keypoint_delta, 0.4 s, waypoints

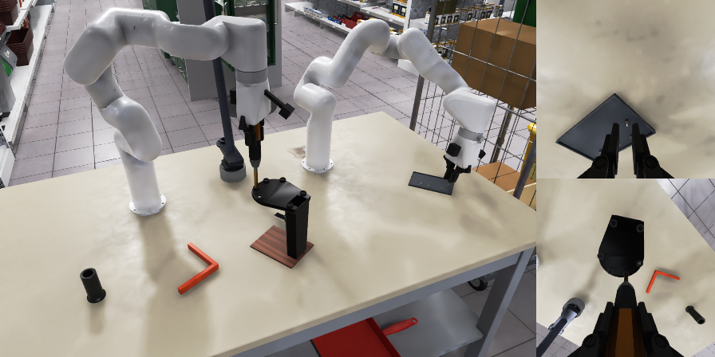R -49 488 942, -1 100 0, -45 -1 -89, 30. L 631 806 1212, -19 98 -7, 36 1 -93, 16. Camera 856, -1 55 83, 100 3 0

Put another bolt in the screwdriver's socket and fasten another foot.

R500492500495499493504499510 L536520488408469512433470517
